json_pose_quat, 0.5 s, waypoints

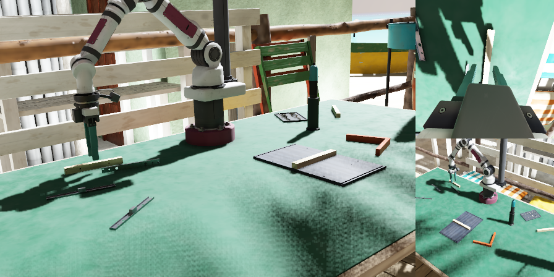R 10 -422 46, 0 0 -100, -99 14 0, 38. Camera 1165 -850 396, -78 56 -26, 60 80 -5
{"arm": {"position": [0.010, -0.422, 0.046], "rotation": [0.002, 0.655, -0.756, -0.001], "gripper": 0.038}}

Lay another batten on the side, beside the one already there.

{"arm": {"position": [0.012, -0.422, 0.027], "rotation": [0.003, 0.655, -0.756, -0.001]}}
